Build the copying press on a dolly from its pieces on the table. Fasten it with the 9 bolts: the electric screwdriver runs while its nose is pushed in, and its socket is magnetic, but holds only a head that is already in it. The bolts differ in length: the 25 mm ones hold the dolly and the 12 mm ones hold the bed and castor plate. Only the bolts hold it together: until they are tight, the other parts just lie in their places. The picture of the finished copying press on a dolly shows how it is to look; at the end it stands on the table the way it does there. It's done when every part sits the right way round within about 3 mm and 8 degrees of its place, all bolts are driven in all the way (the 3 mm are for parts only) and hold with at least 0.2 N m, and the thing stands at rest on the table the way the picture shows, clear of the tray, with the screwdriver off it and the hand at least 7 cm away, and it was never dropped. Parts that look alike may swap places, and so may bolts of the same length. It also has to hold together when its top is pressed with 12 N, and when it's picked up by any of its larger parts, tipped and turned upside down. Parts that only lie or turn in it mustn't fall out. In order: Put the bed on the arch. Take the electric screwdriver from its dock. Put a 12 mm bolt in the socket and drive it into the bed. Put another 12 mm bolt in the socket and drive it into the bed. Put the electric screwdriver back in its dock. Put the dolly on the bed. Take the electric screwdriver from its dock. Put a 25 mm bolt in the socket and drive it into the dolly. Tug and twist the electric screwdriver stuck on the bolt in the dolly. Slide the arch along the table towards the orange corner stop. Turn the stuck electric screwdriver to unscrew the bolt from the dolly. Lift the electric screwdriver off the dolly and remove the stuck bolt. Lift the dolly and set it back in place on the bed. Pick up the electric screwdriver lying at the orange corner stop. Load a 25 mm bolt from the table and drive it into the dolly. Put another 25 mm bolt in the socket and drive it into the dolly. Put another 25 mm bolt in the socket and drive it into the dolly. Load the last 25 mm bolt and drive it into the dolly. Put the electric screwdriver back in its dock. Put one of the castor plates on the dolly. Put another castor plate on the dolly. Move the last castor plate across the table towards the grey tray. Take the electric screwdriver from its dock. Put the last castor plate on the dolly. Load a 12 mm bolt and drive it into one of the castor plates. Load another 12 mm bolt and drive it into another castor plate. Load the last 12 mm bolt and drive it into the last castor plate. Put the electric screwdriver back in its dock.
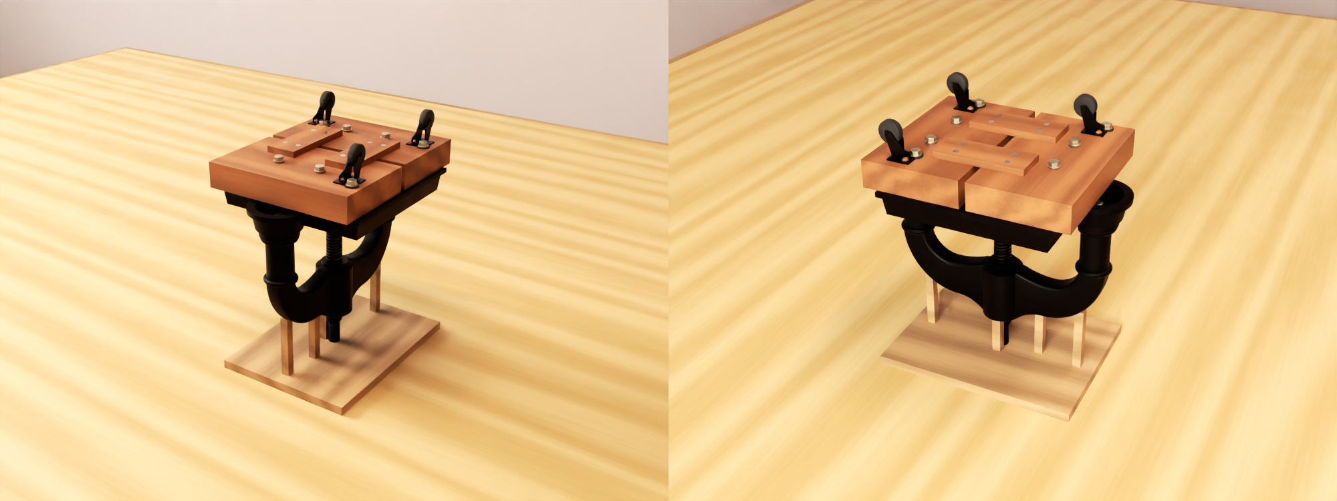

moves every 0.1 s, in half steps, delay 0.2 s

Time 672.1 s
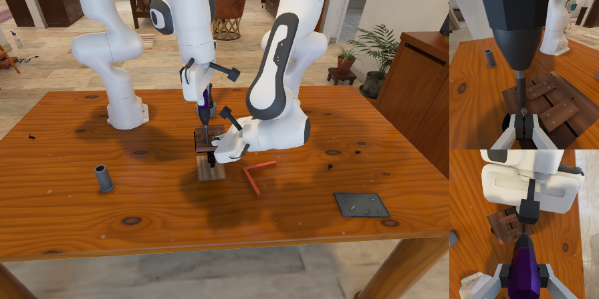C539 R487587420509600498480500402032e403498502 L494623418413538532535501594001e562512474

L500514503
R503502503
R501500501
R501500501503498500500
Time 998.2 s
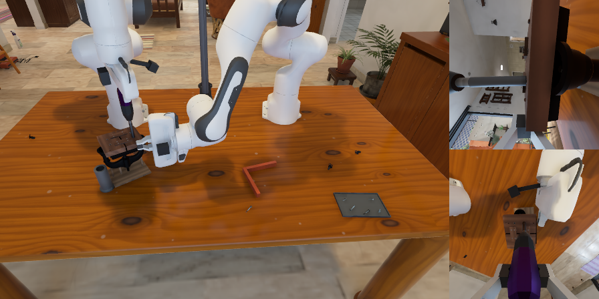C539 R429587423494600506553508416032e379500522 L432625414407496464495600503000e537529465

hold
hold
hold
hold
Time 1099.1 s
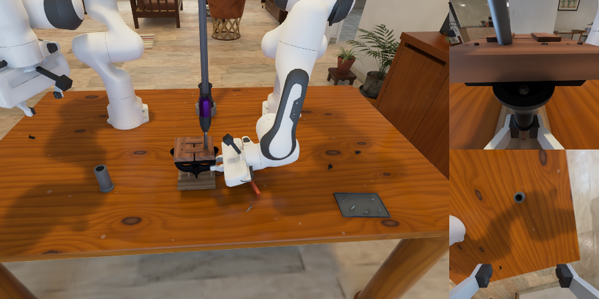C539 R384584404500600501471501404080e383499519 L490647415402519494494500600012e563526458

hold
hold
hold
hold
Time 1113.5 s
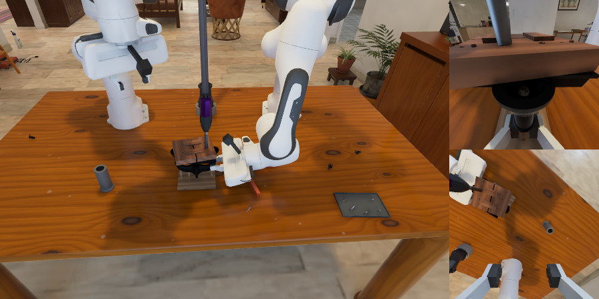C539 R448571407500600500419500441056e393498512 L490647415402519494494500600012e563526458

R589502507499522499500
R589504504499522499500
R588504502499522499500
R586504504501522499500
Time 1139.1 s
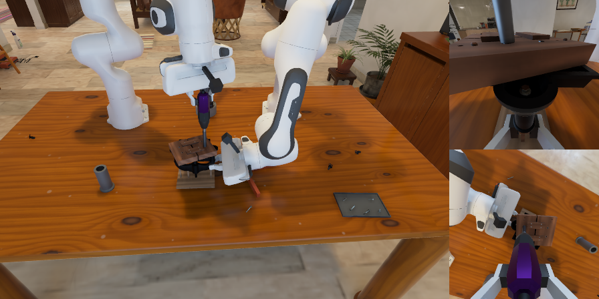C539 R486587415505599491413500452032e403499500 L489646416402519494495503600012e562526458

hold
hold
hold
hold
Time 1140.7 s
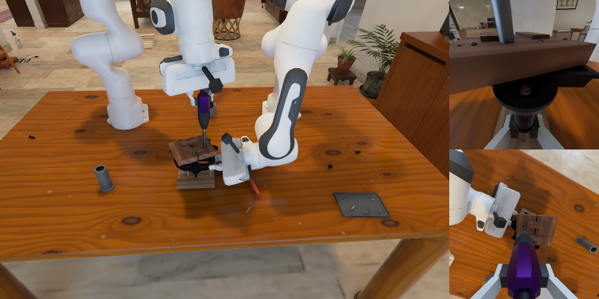C539 R486587415505599491413500452032e403499500 L489646416402519494495503600012e562526458

hold
hold
hold
hold
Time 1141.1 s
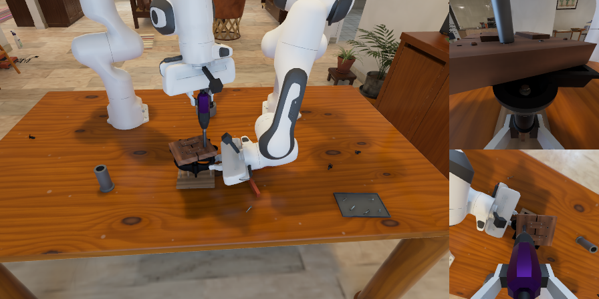C539 R486587415505599491413500452032e403499500 L489646416402519494495503600012e562526458

hold
R499502501
hold
hold
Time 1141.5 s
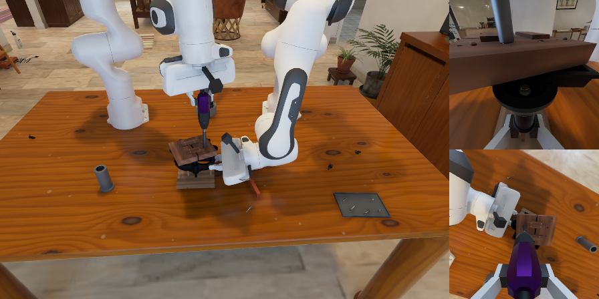C539 R486587415505599491413500452032e403499500 L489647416402519494495503600012e562526458

hold
hold
hold
hold
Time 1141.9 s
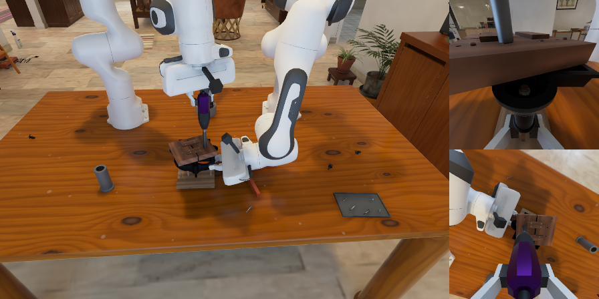C539 R486587415505599491412500452032e403499500 L489647416402519495495503600012e562526458

R499502501
R500502500501500499500
R501502499503500500500
R500502497504500501500
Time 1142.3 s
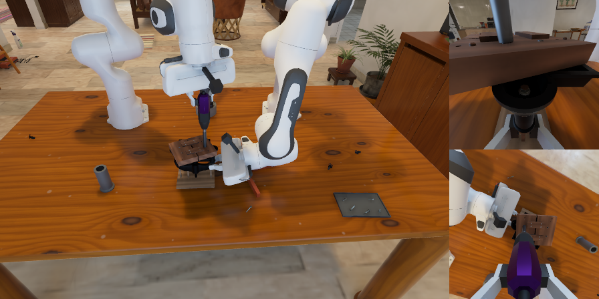C539 R486587414504600492413500452032e403499499 L489647416402519494495503600012e562526458

R500502497504500501500
R501502499504500501500
R503500497504500501500
R503500497504500501500
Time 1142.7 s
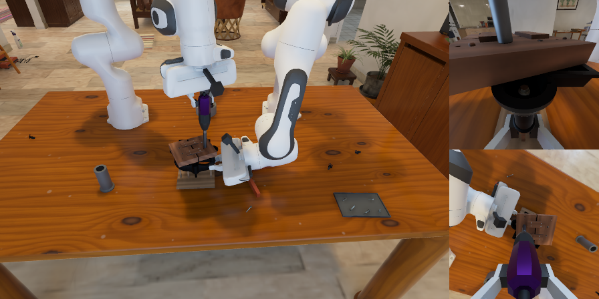C539 R487587413503600495412500452032e404499497 L489647416402519494494501600012e562526458

R501500496504500501500
R503500497504500501500
R501498496504500501500
R504498496504500501500
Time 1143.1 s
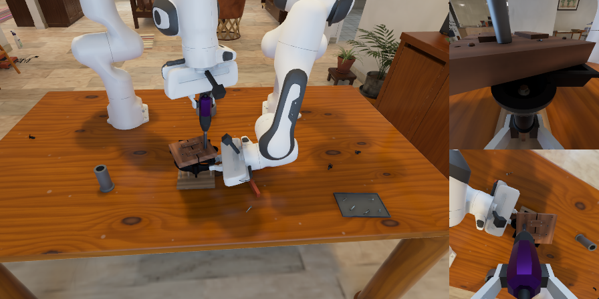C539 R487587412501600498412500452031e406500494 L489647416402519494494500600012e562527457

R503498494504500501500
R503498494503500500500
R504498493504500501500
R504498493503500500500
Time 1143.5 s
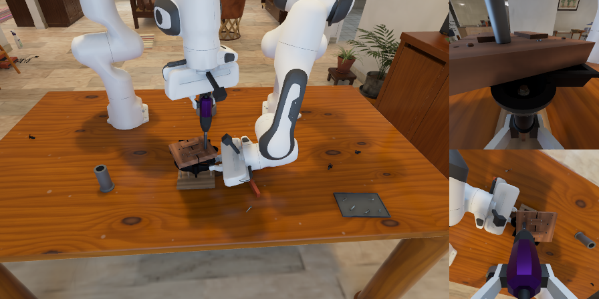C539 R487587412499600501412500452032e406500492 L489647416402520494494500600012e562527458

R504498493503500500500
R503500494
R504500496
R503500497497500497500
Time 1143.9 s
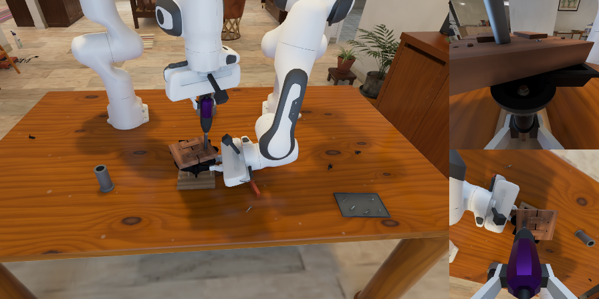C539 R488587411497600506412500452032e408501490 L490647416402519494494499600012e562527457

hold
hold
hold
hold
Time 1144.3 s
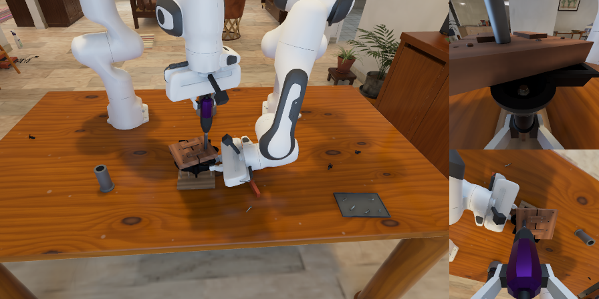C539 R488587411496600506412500452032e408501489 L490647416402519494494499600012e562527457

hold
hold
hold
hold
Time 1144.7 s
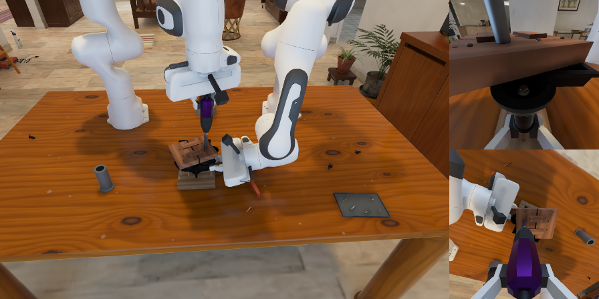C539 R488587411496600507413500452032e408501489 L490647415402519494494499600012e562527457

hold
hold
hold
hold
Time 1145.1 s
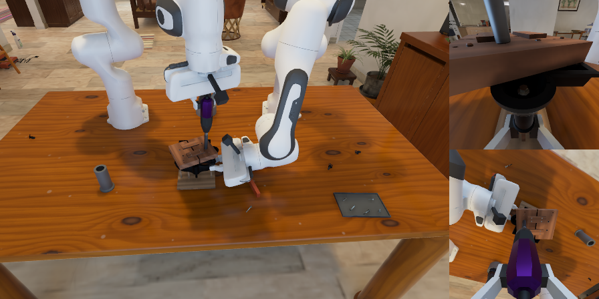C539 R488587411497600506412500452032e408501489 L490647415402519494494499600012e563527457

hold
hold
hold
hold
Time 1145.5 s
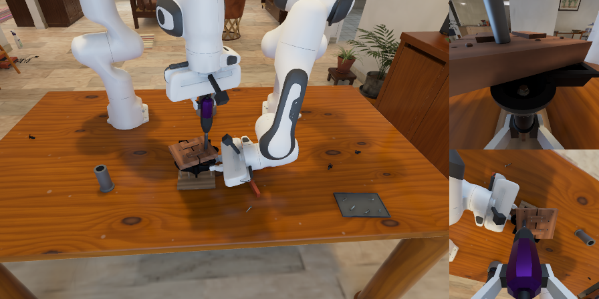C539 R488587411497600507413500451032e408501489 L490647415402519494493499600012e562526458

hold
hold
hold
hold
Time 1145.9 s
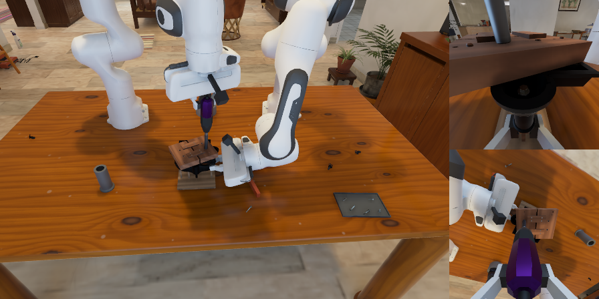C539 R488587411497600506413500452032e408501489 L490647415402519494493499600012e563527457

hold
hold
hold
hold
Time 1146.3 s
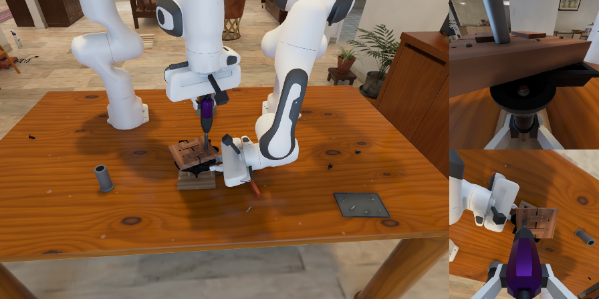C539 R488587411497600506412500452032e408501489 L490647415402520494493499600012e563526458

hold
hold
hold
hold
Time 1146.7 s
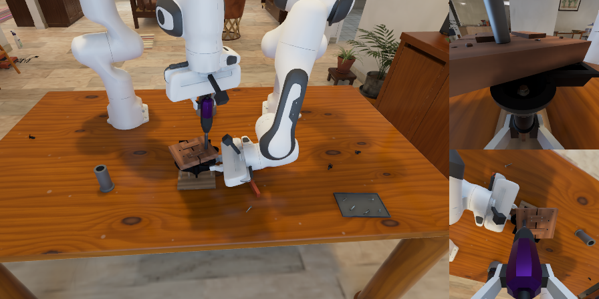C539 R488587411497600506413500452032e408501489 L490647415402519494493499600012e563526458

hold
hold
hold
hold
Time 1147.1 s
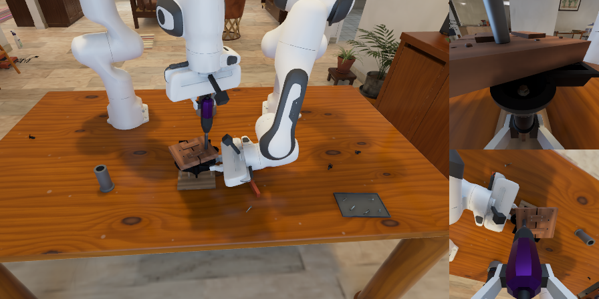C539 R488587411496600507413500451032e408501489 L490647415402519494493499600012e563526458

hold
hold
hold
hold
